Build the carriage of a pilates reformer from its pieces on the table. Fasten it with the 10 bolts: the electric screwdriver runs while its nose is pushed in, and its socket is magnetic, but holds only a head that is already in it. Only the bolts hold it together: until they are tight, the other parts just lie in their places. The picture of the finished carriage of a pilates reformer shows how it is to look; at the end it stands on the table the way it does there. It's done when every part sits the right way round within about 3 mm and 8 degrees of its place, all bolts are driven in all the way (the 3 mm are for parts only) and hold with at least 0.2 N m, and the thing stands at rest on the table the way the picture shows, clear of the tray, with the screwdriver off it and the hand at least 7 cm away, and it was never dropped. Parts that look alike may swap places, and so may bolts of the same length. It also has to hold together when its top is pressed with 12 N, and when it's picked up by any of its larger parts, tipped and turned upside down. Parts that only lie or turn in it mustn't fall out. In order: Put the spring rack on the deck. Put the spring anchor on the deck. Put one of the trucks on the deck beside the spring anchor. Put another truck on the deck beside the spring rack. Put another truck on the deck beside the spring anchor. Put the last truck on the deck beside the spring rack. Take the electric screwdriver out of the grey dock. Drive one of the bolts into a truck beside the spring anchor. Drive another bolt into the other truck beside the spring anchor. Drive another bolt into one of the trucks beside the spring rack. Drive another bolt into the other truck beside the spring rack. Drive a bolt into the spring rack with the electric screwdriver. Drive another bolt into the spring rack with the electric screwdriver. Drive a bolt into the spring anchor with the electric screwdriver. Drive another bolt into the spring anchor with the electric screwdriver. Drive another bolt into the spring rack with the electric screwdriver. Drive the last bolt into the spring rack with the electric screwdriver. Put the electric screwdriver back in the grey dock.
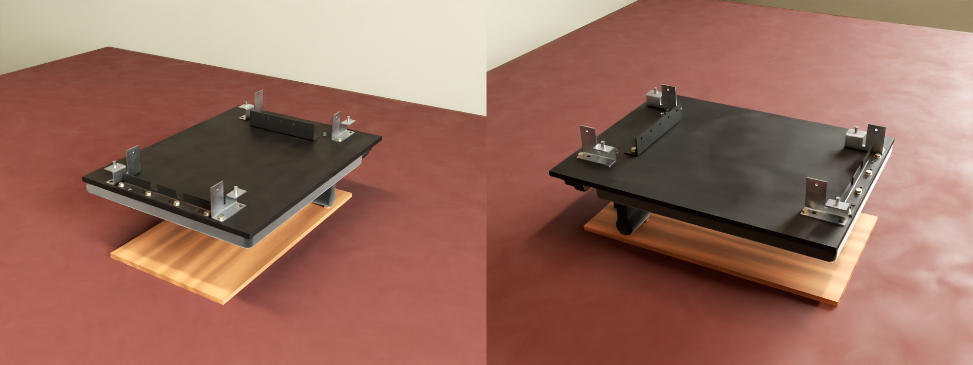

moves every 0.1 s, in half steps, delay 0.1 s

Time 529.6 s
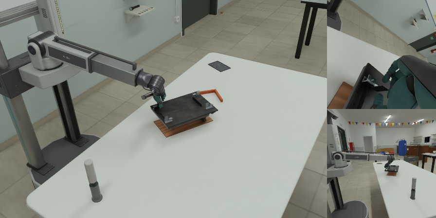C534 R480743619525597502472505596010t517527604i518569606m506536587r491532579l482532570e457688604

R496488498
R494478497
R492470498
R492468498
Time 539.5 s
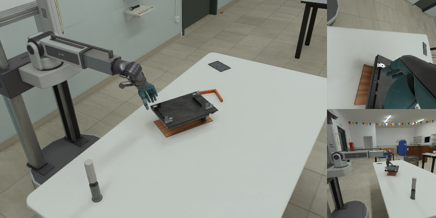C534 R466722592530589466513532594093t515490622i521603619m504605623r488606619l472602598e432667597

R469490430479530491500
R468492428477530492500
R471494429476530491500
R471496429478530490500
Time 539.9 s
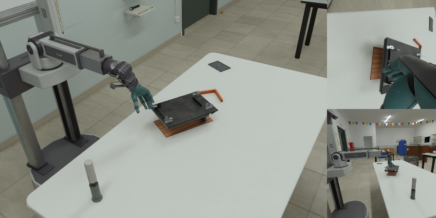C534 R459719577525580446535544583093t515490622i521603619m504605623r488606619l472602598e421665595

R471498429478532490500
R471500429478532490500
R473502430478530490500
R473506430479530491500
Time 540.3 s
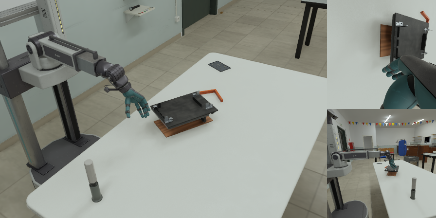C534 R452718561517569430556552564093t515490622i521603619m504605623r488606619l472602598e413667594

R472510428477530492500
R471512426476530491500
R471514429478530490500
R472518431478532490500
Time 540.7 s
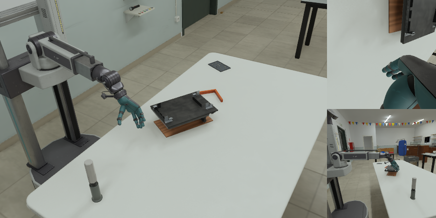C534 R446720545504557418572556541093t515490622i521603619m504605623r488606619l472602598e409671591

R472520428479532491500
R472522428477530492500
R472524428476530491500
R472528428478530490500
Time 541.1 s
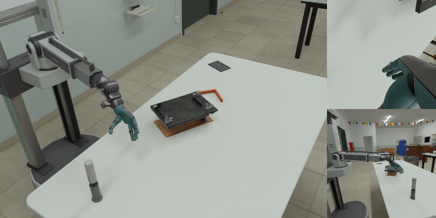C534 R439723530487543411582555515093t515490622i521603619m504605623r488606619l472602598e407679587

R471532426479530491500
R473534425479530491500
R474538427478532490500
R474540427476532491500
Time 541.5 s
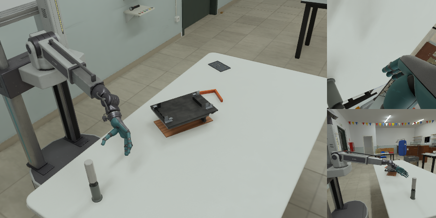C534 R432729514469532410586549488093t515490622i521603619m504605623r488606619l472602598e408690580

R474542427477530492500
R477546432480528493500
R481546439482526492500
R485540453485520495500
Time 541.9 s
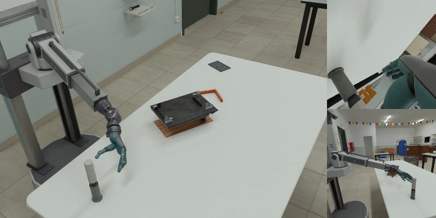C534 R425738500451521415583540462093t515490622i521603619m504605623r488606619l472602598e411704571

R488532468491512496500
R493520481495508499500
hold
hold
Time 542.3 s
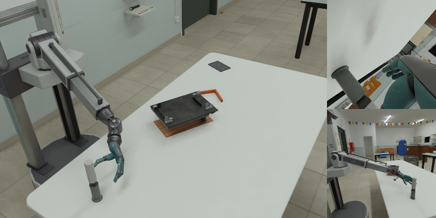C534 R423743494444517419580535452093t515490622i521603619m504605623r488606619l472602598e413713565

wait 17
R499500498
R495500491
R487500482
R478500469
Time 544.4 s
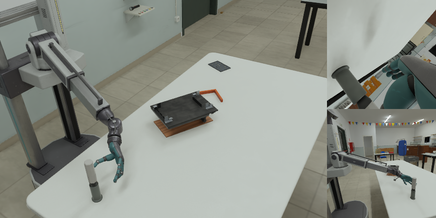C534 R422743493444517419580535452093t515490622i521603619m504605623r488606619l472602598e413713564

R470498460
R463498452
R462498450500498500500
R459498450
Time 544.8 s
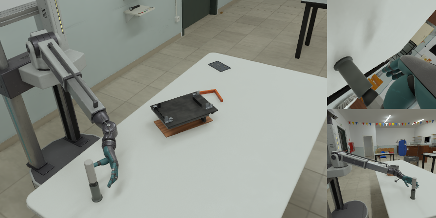C534 R416743485444517419580535452093t515490622i521603619m504605623r488606619l472602598e408713557

R460498451
R466498457
R472498463
R480500473
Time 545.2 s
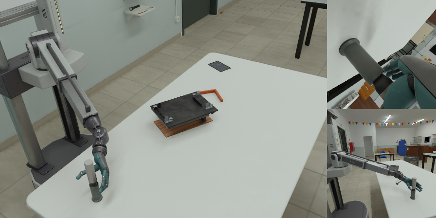C534 R408742475445517418581535453093t515490622i521603619m504605623r488606619l472602598e401713548

R484500479
hold
R498500497
hold
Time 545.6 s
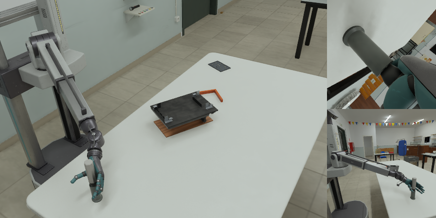C534 R404742471445517418581535453093t515490622i521603619m504605623r488606619l472602598e398713544

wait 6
R497500495
R495500491
R492500491
R493500492
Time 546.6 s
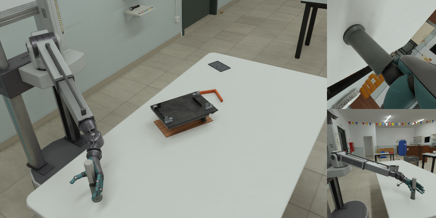C534 R404742470445517418581535453093t515490622i521603619m504605623r488606619l472602598e398713543

R503500501
hold
hold
R500500500
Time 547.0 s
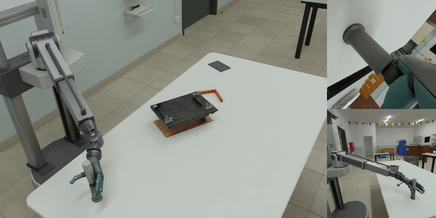C534 R404742470445517418581535453093t515490622i521603619m504605623r488606619l472602598e398713543

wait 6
Rt501505501i500491502m500498501
Rt508520503i500463501m500482501r500488503l500497502
Rt514548498i499439481m501444485r501456500l501479507
Rt514563486i498440460m502431461r502432477l505445498
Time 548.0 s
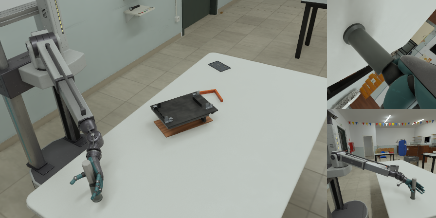C534 R404742470445517418581535453086t517495623i521592622m504601624r488604620l472601599e398713543

Rt512551483i497463456m502445453r504435455l508434475
Rt506532483i498487470m501475463r503461453l510449460
Rt502519487i499495485r502486467l506477465
Rt501514490i500496489m500498493l501494483
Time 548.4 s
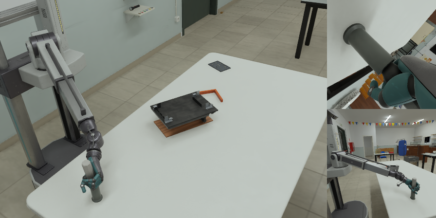C534 R404742470445517418581535453000t534552612i519536586m506531581r491529584l480534583e398713543

Rt499512490i500496489m500499496l501499491
Ri500496488m500499495r500500494l502499493
Rt498510492i500497488m500499495r500500493l502498492
Rt498509493i500497488m500499494r500500493l503498491
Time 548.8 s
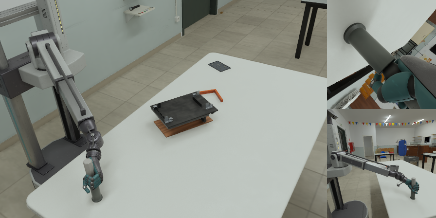C534 R403742470445517418581535453000t536563602i519534580m506529577r492526574l480530572e397713543

Rt498509494i500497488r500500492l503499490
R504492502i500497487r500499493l503499489
R504482502t498507495i500497486r500499492
R504466502t497507496m500500494r500499492l503500488
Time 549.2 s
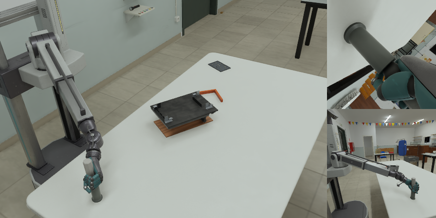C534 R403742469445517418581535453000t535566599i519534579m506529575r492526572l481529571e397713543

R501452502i500496485r500499491
R500440500t497506497l503500487
R500428500t498506497i500496485l503500486
R500424500t498506498i500496484r499500490
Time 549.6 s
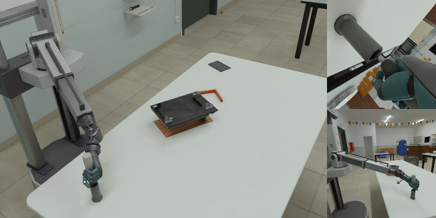C534 R404733470445516418581535453000t534567600i519534577m506529575r492526572l481529571e397705544

R500424500502500499500t498505498l503500485
R500436500i500496483l503500484
R500452500r500500489
R502470499i501496482m500500494l503500483
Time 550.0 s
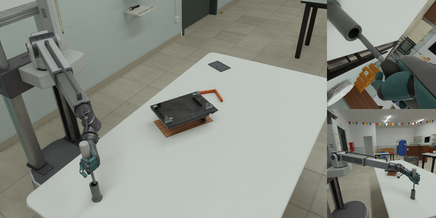C534 R404718470445517418581535453000t535566602i519533576m506529574r492526572l480529570e397692544

Rr500500488
Ri501496481
Ri500496481l503500482
R500498500r499501487
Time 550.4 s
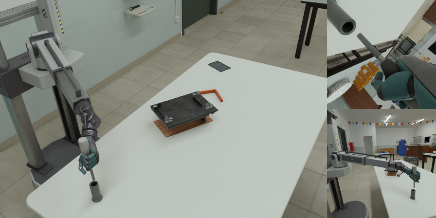C534 R404714470445517418581535453000t535566602i519533576m506529574r492526571l480529570e397689544

Ri500496480
Rl503500481
Ri500496479m499500494r499501487
Rr500501486
Rl503500481
Ri500496479r500502486l503499480
Rr499502485
hold
Rm500501494
Ri501497478l503500480
Rr500503484
hold
Rm501501495
Rt497506496l503500479
Rr499503483
hold
Ri500498478
hold
Rr500503483
hold
Rm500501495
Ri500498477
hold
hold
Rt498506497i501498477
Rm499500495l503499479
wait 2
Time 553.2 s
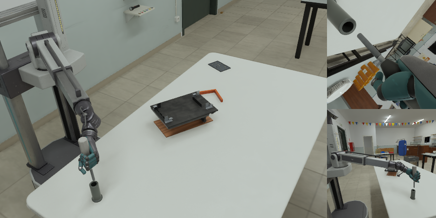C534 R404714470445516418581535453000t535565602i519532575m505529574r492526570l480527569e397689544

Ri501499477
hold
Rr499503482l502500479
Rm500501496
hold
hold
hold
hold
Ri500499477
Rt498507496m501501496
Rr500503482
hold
hold
Rt497507495
hold
hold
Rm500501496
hold
Rt498506496i501499477
hold
hold
Rm499500496
hold
Rt498505497
Rl502500480
hold
hold
Rm500501496
Rt499505498r499503482
hold
hold
hold
Rm501500496
hold
hold
Rt498506496
Ri500499477
Rm500501497
hold
hold
Rt499506496
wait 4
Rm499500497
R500496500t498505497r499503481
R500490500
R501484502
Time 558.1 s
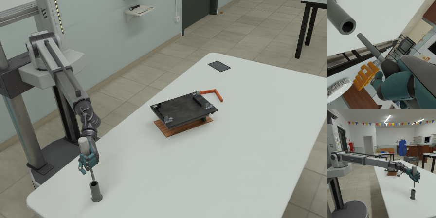C534 R404714470445516418581535453000t536565601i519532574m505529574r492526570l480527569e397689544

R501480502
R501482502502500499500
Rm500500497
hold
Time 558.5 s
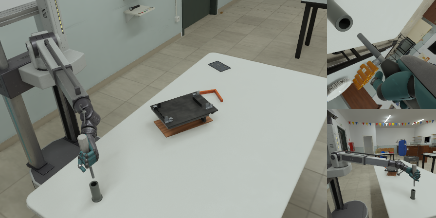C534 R404711470445517418581535453000t536565601i519532574m505529574r492525570l480527569e397686544

Rm501500497r500503482
R502498499
hold
Rl503500480
hold
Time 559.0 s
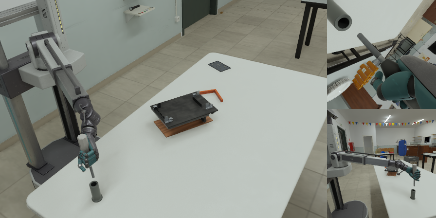C534 R404711470445517418581535453000t536565601i519532574m506529574r492525570l480527569e397686544

hold
Rt499506497 B501502500
B503507500
Rl502500480 B505513500
B508521500
B512528500
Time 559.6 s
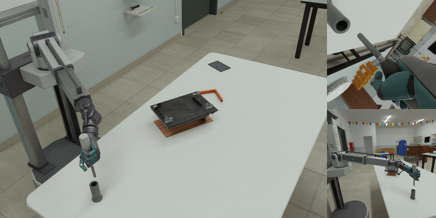C534 R406711471445517418581535453000t536565602i519532574m506529574r492525570l480527569e400686546

Rl502500481 B515535500
Rm500500497 B517542500
Ri499499477 B520548500
B522552500
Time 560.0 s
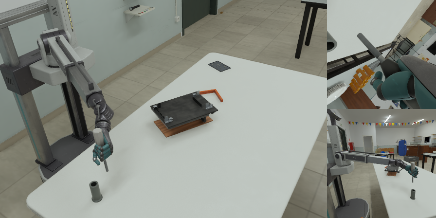C534 R419711480445517418581535453000t536565602i519532574m506529574r492525570l480527569e413686554

Rr499503482 B524556501
B525561501
Rt498506496 B526564500
Ri500499478m499500497 B527566500
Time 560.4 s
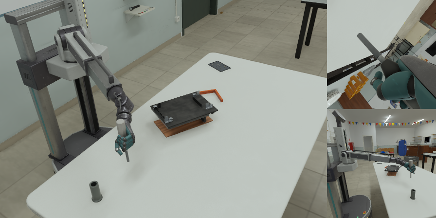C534 R441711494445517418581535453000t536565602i519532574m506529574r492525570l480527569e434686568

B528567500
B528568500
B528568500
B528566500
